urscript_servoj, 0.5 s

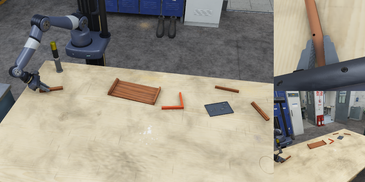R joints 19 70 49 30 91 -139, 582 -59 17, -25 62 -75, 92 38 0, 18. Torso joints 430. Base. Camera 1853 804 1256, -73 -16 -67, -19 98 -2
servoj([0.3282, 1.2261, 0.8603, 0.5268, 1.5863, -2.4297])
rq_move(213)
set_torso([0.430])
set_base([0.000, 0.000, 0.0000])

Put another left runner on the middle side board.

servoj([0.3202, 1.1906, 0.8786, 0.5181, 1.5834, -2.4094])
rq_move(255)
